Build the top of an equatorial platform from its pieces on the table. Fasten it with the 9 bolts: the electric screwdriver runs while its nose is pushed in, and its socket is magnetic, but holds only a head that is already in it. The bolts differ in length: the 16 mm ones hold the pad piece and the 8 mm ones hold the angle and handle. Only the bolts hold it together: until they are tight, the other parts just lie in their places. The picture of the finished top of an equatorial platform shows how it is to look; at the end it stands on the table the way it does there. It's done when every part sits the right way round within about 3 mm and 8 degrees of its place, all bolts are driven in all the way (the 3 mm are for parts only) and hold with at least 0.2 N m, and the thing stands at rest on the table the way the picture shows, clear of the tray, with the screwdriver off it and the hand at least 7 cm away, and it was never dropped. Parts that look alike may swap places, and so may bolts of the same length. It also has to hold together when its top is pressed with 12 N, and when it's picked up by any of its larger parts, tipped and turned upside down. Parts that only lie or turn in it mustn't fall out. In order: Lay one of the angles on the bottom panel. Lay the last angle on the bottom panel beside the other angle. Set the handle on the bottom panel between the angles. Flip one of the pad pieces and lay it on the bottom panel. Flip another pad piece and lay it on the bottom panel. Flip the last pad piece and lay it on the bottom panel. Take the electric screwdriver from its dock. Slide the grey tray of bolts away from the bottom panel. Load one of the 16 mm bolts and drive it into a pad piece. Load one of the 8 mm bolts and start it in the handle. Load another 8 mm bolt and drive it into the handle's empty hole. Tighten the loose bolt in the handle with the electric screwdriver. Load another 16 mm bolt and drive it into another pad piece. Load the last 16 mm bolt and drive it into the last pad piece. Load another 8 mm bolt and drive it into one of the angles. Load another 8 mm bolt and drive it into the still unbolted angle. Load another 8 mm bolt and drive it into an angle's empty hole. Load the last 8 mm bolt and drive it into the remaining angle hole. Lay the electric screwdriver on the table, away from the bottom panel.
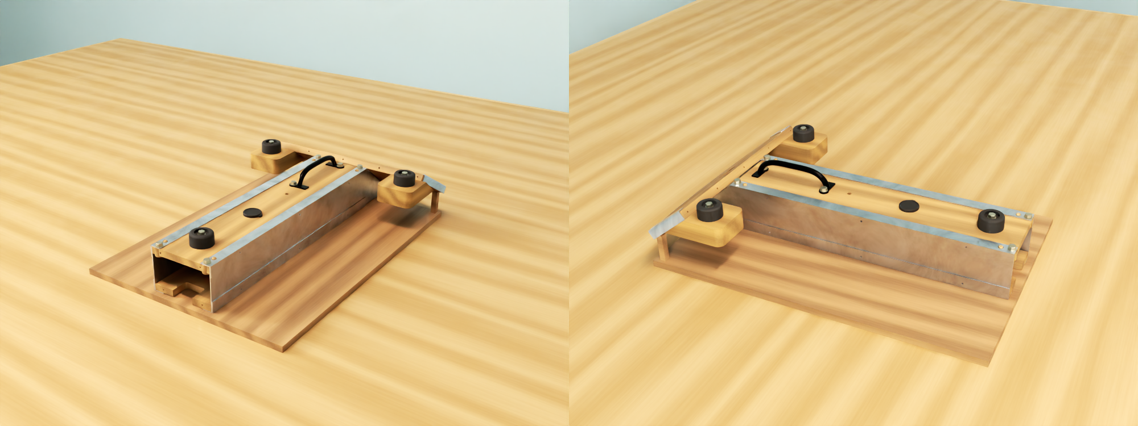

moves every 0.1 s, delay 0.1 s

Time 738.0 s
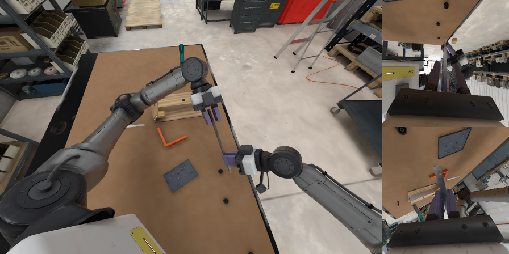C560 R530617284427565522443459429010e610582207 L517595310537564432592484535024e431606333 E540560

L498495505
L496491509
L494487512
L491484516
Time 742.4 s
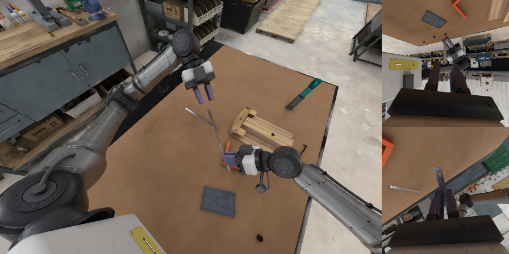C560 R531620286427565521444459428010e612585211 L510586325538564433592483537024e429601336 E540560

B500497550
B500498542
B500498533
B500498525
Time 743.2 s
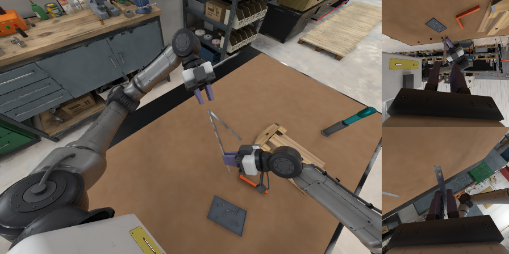C560 R533619282427565522442459429010e612584204 L513585321536564432593484534024e432600334 E540560

hold
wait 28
R502501500498501500500
R504502501496504500500
R508503503493507499500
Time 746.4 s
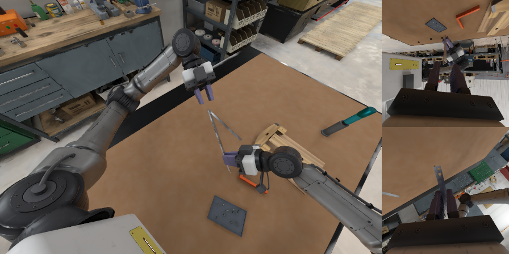C560 R533619282427565522442459430010e612584204 L513585321536564432593484534024e432600334 E540560

R513505504489510499500
R518507505485514499500
R521509505482517499500
R524510506479520499500
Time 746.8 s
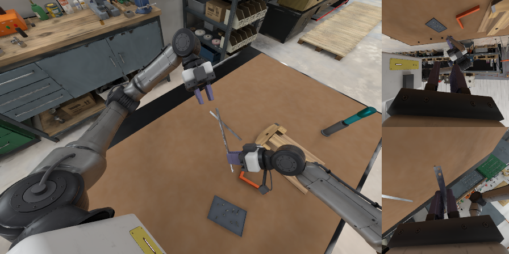C560 R538621284431569522432449447010e613581204 L513585321536564432593484534024e432600334 E540560

R527511506478522499500e500484504
R528511507478524498500
R527510508479524497500
R525510508480524497500
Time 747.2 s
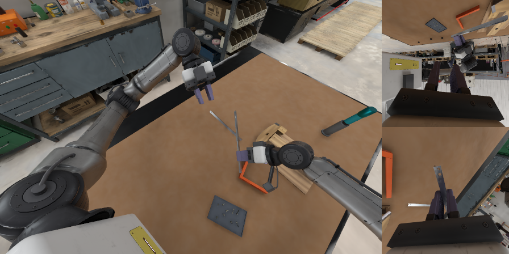C560 R550626287440577519420440491010e613574205 L513584321536564432593484534024e432600334 E540560

R524510507481524497500
R525510507483524497500
R526509507484524497500e497487507
R526510506484526497500
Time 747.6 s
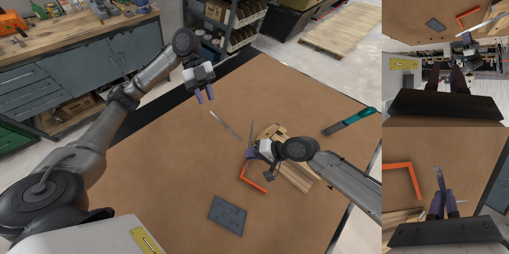C560 R561630290450585516424448537010e612570209 L513584321536564432593484534024e432600334 E540560

R526512506484528496500
R526514507484528496500
R527511509485528496500e493491513
R527509508487528495500 Le502502501
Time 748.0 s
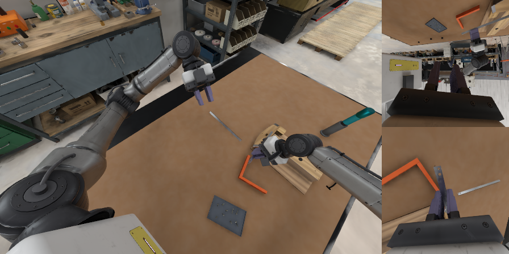C560 R573637293460591513445465576010e610567213 L513586321536564432593484534024e431601334 E540560

R526508507488528495500e493492511
R525509505489527495500
R525507506490527495500
R527509506491529494500
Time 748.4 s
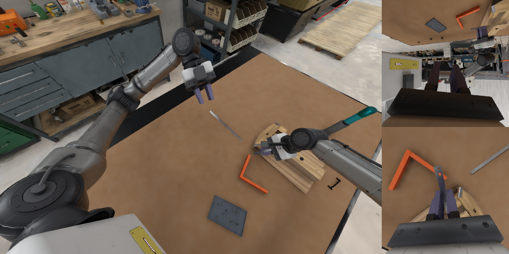C560 R586639296471595510482484597010e607562217 L515583321536564432593484533024e434599335 E540560

R528509506491530494500e491496513
R529509507492530493500e493503512
R529509507493531493500
R526509507494530493500e494513509
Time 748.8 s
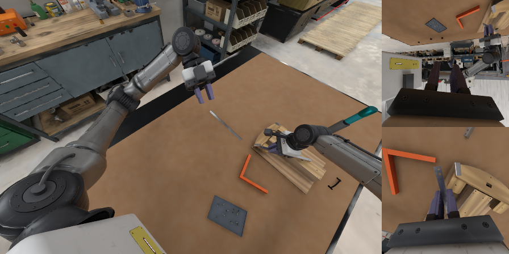C560 R599642299484598507526498596010e604561222 L515583321536564432593484533024e434598335 E540560

R523511507495528493500
R520508506496524494500
R518505505497519495500
R513505503498514496500
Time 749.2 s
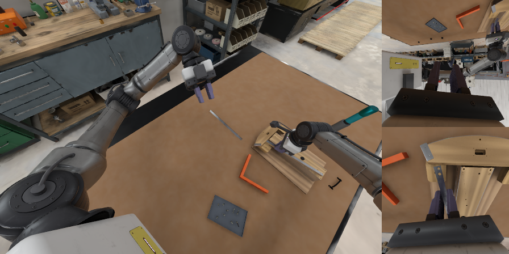C560 R609645301495600503564501577010e601565227 L515582321536564432593484533024e434598335 E540560

R508503502499510497500
R504502501e499506501
Le498497499
R500500499500500500500
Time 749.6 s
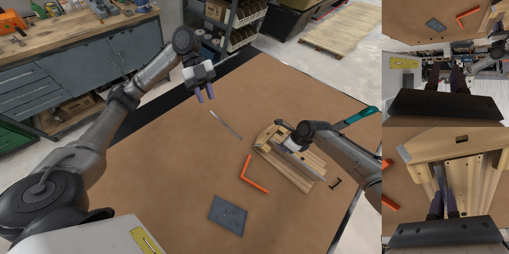C560 R613647302500600501575499566010e600568229 L515582321536564432593484533024e434599335 E540560

hold
R500503500
hold
hold
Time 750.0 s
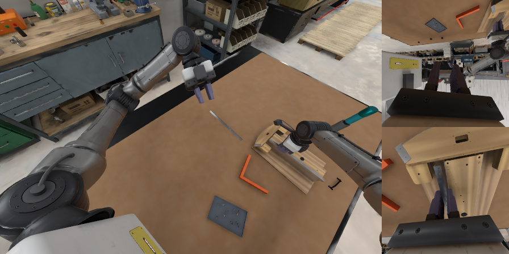C560 R613647302500600501575499566010e599568229 L515582321536564432593484533024e433598335 E540560

hold
hold
hold
hold
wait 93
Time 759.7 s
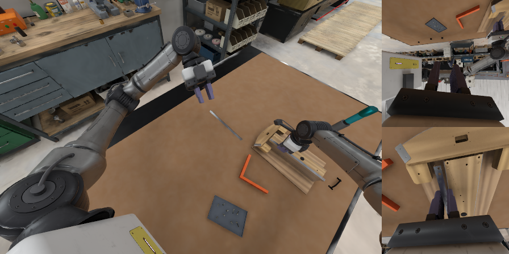C560 R613647302500600501575499566010e599567229 L515582321536564432593484533024e434598335 E540560

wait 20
R500501501
R501503502
R503506504500501500500e498512503
R505508506 Le500500500
R504507505500500501500e496514504
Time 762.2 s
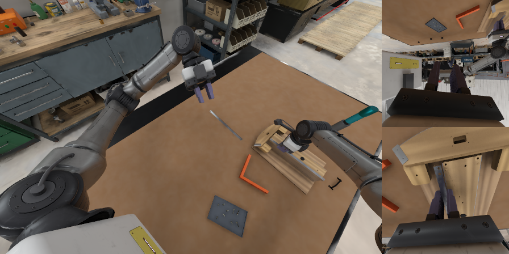C560 R614648303500600501576499565010e599570230 L515582321536564432593484533024e434598336 E540560

R504503503
R503504501
R502500501501500501500
R501501501502500501500
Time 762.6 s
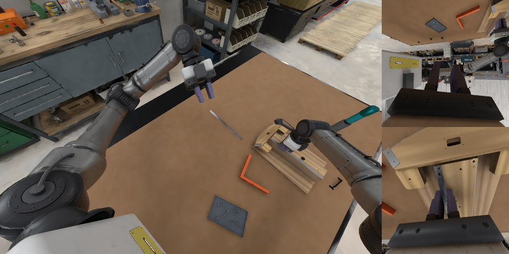C560 R616650305499600501576500565010e598573231 L515581321536564432593484533024e434597336 E540560

R501500501502500501500
R501500501502500501500
R502500500
hold
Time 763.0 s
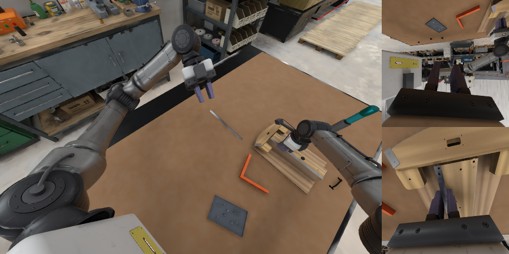C560 R616650305497600503576501565010e598574230 L515581321536564432593484533024e434598336 E540560

R503500499
hold
hold
R501500501501500500500
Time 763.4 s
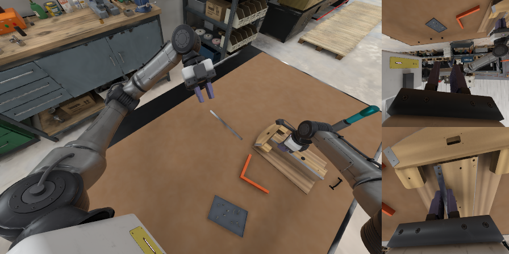C560 R616650304497600503576501565010e599574230 L515581321536564432593484533024e434598336 E540560

R500500501
hold
R500501501
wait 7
R500501502501499500507
hold
hold
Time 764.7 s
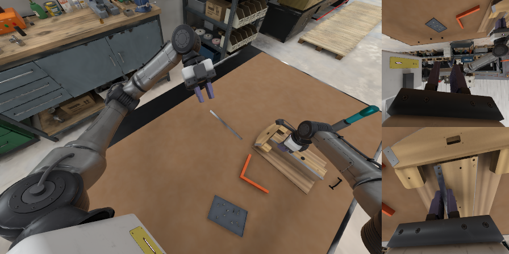C560 R616650304497600504576500565010e599574230 L515581321536564432593484533024e434598336 E540560

hold
hold
R500500499
hold
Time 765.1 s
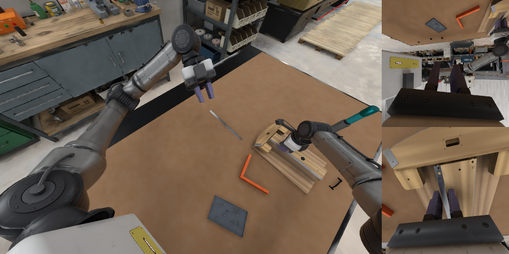C560 R616651305497600504575500566017e599574230 L515581321536564432593484533024e434598336 E540560

hold
hold
hold
R500499500
R500496500
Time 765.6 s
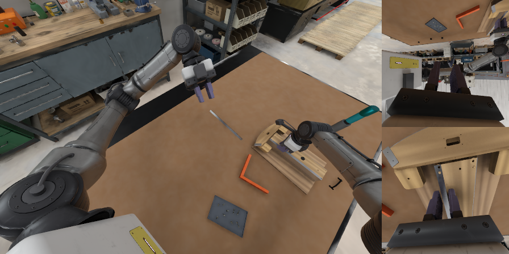C560 R616651305497600504575500566017e599574229 L515581321536564432593484533024e434598336 E540560

R500492500499501500500
R500486500498501499500
R500482500
R500483500499500499500
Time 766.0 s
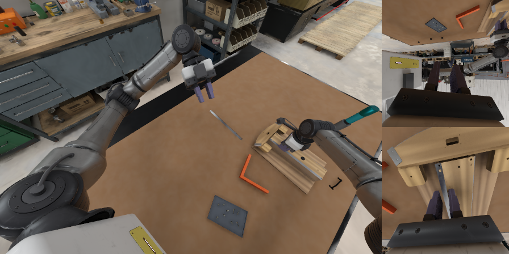C560 R616647305497600503576500565017e599572229 L515581321536564432593484533024e434598336 E540560

R500485500498500499500
R500489500
R500493500499500499500
hold
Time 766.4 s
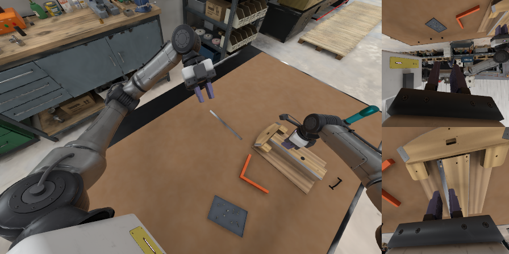C560 R616640305499600501576500565017e599568229 L515581321536564432593484533024e434598336 E540560

hold
hold
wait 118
R500500500500500500507 L500500500500500500476
R499500501501498500500 L501503501
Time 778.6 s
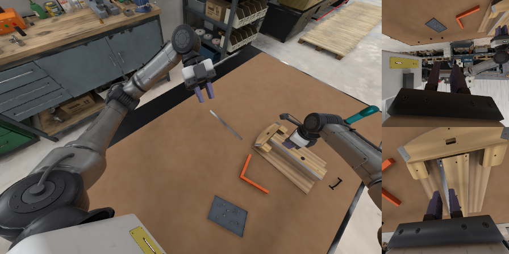C560 R616640305499600500576500565017e599567229 L515581321536564432593484533024e434598336 E540560

R496501502501494499500 L501506503501499501500
R493501503500489497500 L503512508502498503500
R489501504501485496500e497493503 L505519514504498504500
R486500507501480495500 L508525520505497505500e503500499
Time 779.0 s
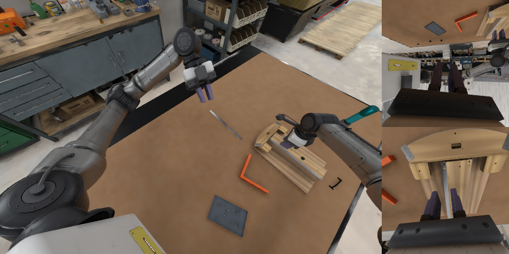C560 R614640306502600501567497574024e599567229 L516585324535566434593486535012e434598335 E540560

R484499508501475494500e496493505 L510530523506496506500
R481498510501471492500 L510534526507495507500
R479502508499469491500 L511540527507495508500
R478499509499468491500 L511537526507495507500
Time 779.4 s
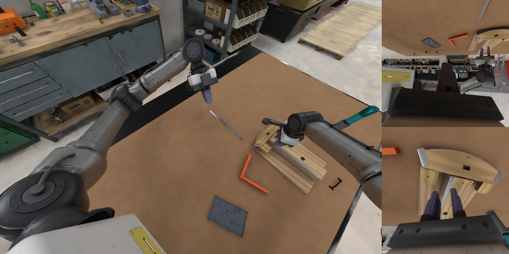C560 R606640310512599505533491594024e597563231 L520600334532575442592491539000e436599335 E540560

R478499510498468491500 L511536526507495507500
R480499510497469490500e490492510 L511536528508494507500
R482500509497471490500 L511536530508494507500
R483500508496472491500 L510536530508494507500
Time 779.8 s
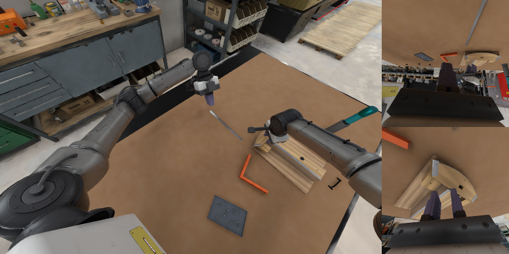C560 R596640314523597510484494598024e594561235 L525616346527584453589496546000e441600335 E540560

R481500507495472490500e493503507 L509537528508494506500
R480499508494472489500 L509536527508494506500
R478501509493471488500 L511537528509493506500
R478499511492470488500 L511536528509494505500
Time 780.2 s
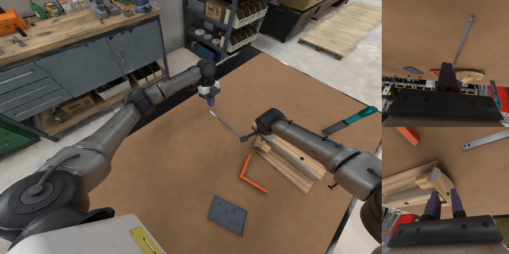C560 R587641318533594514444508582024e590561239 L529633358522591465585500553000e449601334 E540560

R479499510491471488500e485502512 L509534527508494505500
R480499510491472487500 L507529523507495504500e522499496
R481499510491474487500e484500512 L507524519506496503500
R480498510490475488500 L505516515504497502500
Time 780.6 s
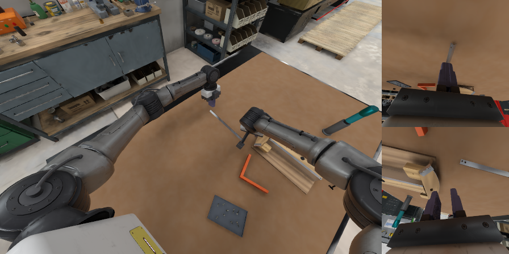C560 R578639322543588519418531548024e583560245 L533646369518595476581500559000e459602332 E540560

R480501509489475488500e486508510 L503511509503498502500
R480498509488475486500 L501504504
R480499508487474485500e483504511 L500502501501499500500
R479497510486474485500e485510509 Le499500500
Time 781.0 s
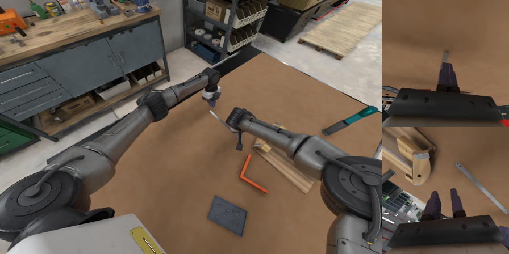C560 R569640326553582522415553507024e575562250 L534651372516597480579499561000e464601330 E540560

R479498511485475485500e485516509
R480500510485476485500e485518508
R480499510487478485500e484513508 Le499500501
R483501508488482487500e486514506
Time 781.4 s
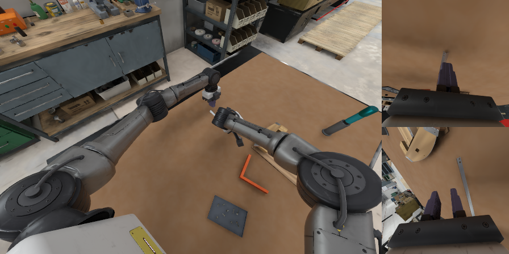C560 R560640330562574526435567464024e569567254 L534651372517597480579499562000e464601330 E540560

R487499506490486490500
R490502504493490493500
R493501502495493495500e495505502
R496500501
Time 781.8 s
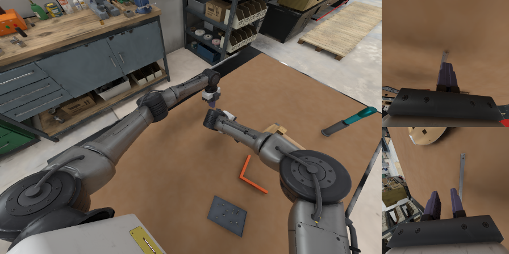C560 R554641332566569529453568444024e563572257 L534652372517597480579499562000e464602330 E540560

hold
hold
hold
hold
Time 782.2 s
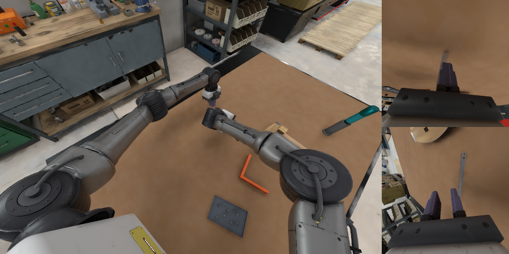C560 R554639333567569529455568442024e563571257 L534650372517597480579499562000e463601330 E540560

hold
hold
hold
hold
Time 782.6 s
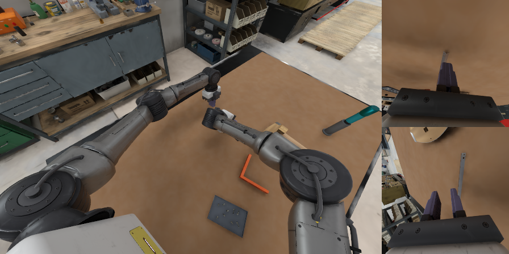C560 R554639333567569529455568442024e563571257 L534650372517597480579499562000e464601330 E540560

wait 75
R501503500 L500504500
R501506500500499500500e503510498 L500509500
R501510498 L500515500e504505497
R501513497 L500519500
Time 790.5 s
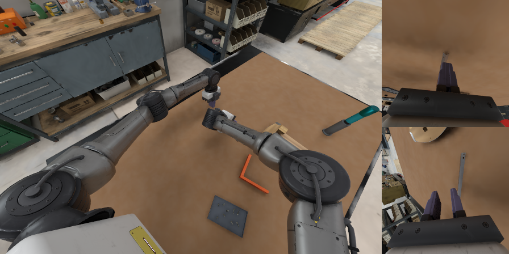C560 R554640333566569530455568442024e563573256 L534652372517597480579499562000e464601330 E540560

R500512498 L500519500
R500506500 L500515501
R500503501 L500512501
L500508500
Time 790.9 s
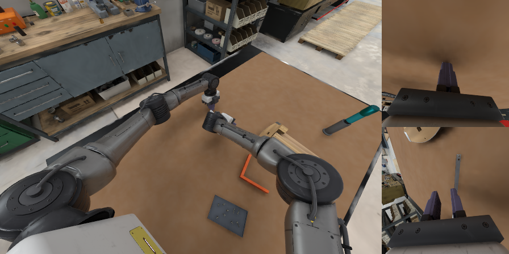C560 R554644332566569530456568442024e564577256 L534660373517597480579499562000e467604328 E540560

L500506500
L499506500
L499506500
L499506500
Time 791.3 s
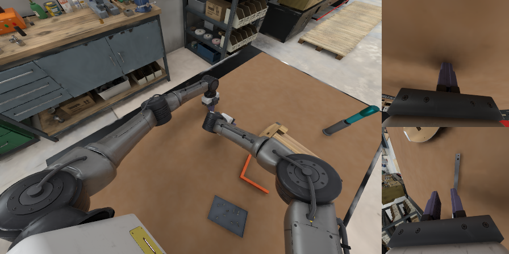C560 R554645332566569530456568442024e564577256 L534662373517597480579499562000e468605327 E540560

L498506500
L497506500
L497506501
hold
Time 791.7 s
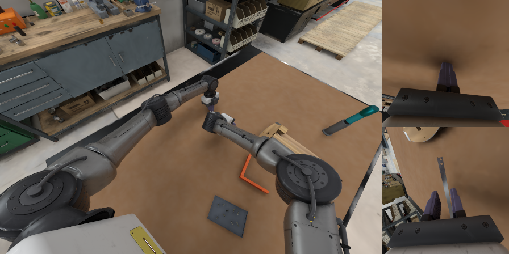C560 R554645332566569530456568442024e563577256 L534662373517596480579499562000e467604327 E540560

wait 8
R500501499
hold
hold
hold
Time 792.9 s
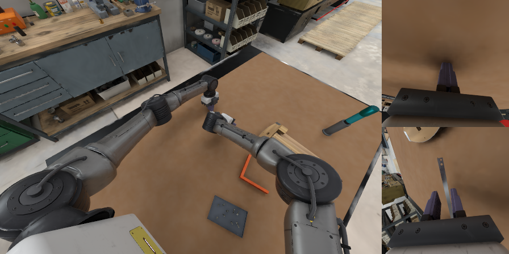C560 R554645332566569530456568442024e564577256 L533662374517596480579499562000e468604327 E540560

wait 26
R502502500
R505505501
R509509502
R512513503501500500500
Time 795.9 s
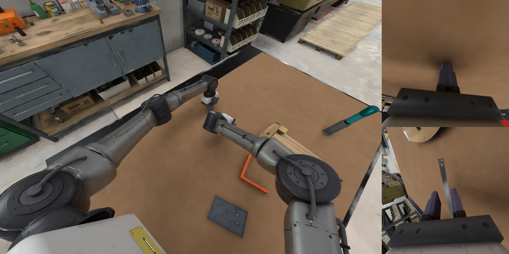C560 R555646332566569530456568442024e564578256 L533662374517596480579499562000e468604327 E540560

R512513503
R510511502
R506507502
R503504501
